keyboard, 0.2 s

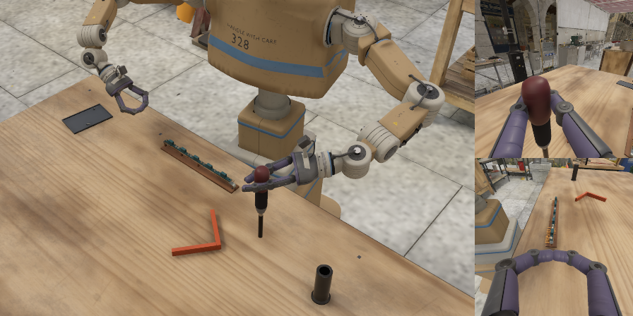R -317 1067 1411, 67 51 -54, -63 0 -78, 0, tips 0 -7 129, 0 4 130. L 20 861 897, -99 12 -7, -7 -1 100, 7, tips 0 -14 147, 0 -38 157. Base. Camera 1178, -1 67 74, 100 1 0

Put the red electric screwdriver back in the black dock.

L> a1 x7 B 10 52 1.7
